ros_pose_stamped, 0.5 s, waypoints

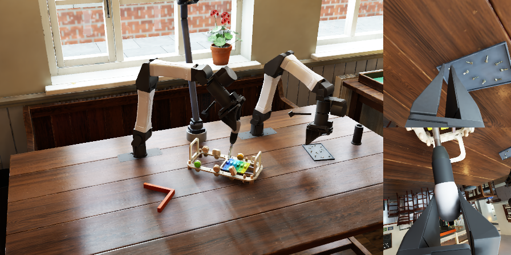R 361 30 223, 49 50 -71, -70 71 2, 34. L 337 402 72, 14 -13 -98, -59 78 -19, 10. Camera 1708 -642 952, -84 30 -44, 34 94 -1
right_pose: {position: {x: 0.3607, y: 0.0296, z: 0.2230}, orientation: {x: -0.348, y: 0.856, z: 0.151, w: 0.350}}
right_gripper: {position: 0.0341}
left_pose: {position: {x: 0.3368, y: 0.4020, z: 0.0724}, orientation: {x: -0.319, y: 0.943, z: -0.087, w: 0.046}}
left_gripper: {position: 0.0098}

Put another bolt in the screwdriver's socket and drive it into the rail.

right_pose: {position: {x: 0.3638, y: 0.0240, z: 0.2092}, orientation: {x: -0.362, y: 0.853, z: 0.148, w: 0.347}}
right_gripper: {position: 0.0241}
left_pose: {position: {x: 0.3487, y: 0.4534, z: 0.0452}, orientation: {x: -0.129, y: 0.992, z: -0.011, w: 0.005}}
